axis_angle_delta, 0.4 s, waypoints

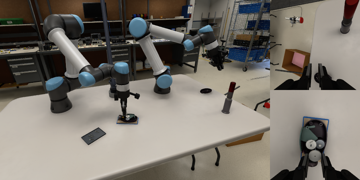R 386 -2 81, -1 -1 -100, 97 -26 -1, 26. L 351 716 267, 26 40 -88, 12 -91 -39, 14. Camera 1144 -149 581, -87 25 -43, 30 95 -4

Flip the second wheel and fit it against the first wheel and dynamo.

right position: 0.0 0.0 -0.5; rotation: 0.34 -0.27 0.90 0.4; gripper: 1.6
left position: -7.3 1.6 -0.1; rotation: -0.42 -0.01 0.91 17.6
